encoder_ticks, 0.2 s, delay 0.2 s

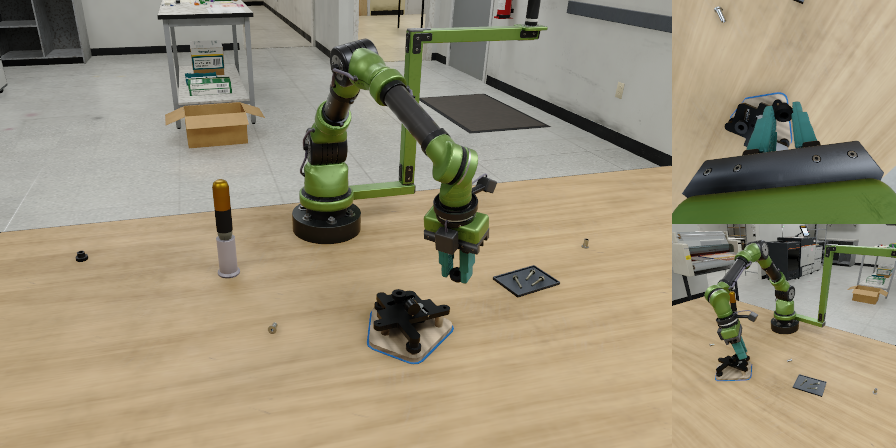R joints 0 38 16 77 -21 85 36, 461 128 890, -16 19 -97, 75 66 0, 25. Camera 1237 -277 1404, -87 21 -45, 24 97 0
2048,2481,2225,2929,1805,3018,2453,25

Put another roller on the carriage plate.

2041,2386,2144,3116,1729,2763,2542,0
